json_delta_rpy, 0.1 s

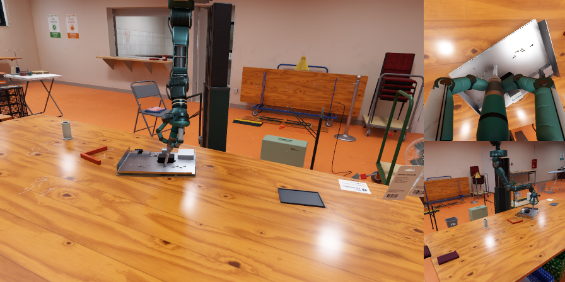R 156 479 114, 24 -2 -97, 35 -93 11, 24, tips 0 -21 136, 19 11 136, -16 9 136. Base. Camera 199 1485 494, -19 -92 -34, -98 19 5

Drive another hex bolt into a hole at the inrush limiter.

{"arm": {"position": {"x": 1.1, "y": 0.1, "z": 0.2}, "grip": 0.06}}
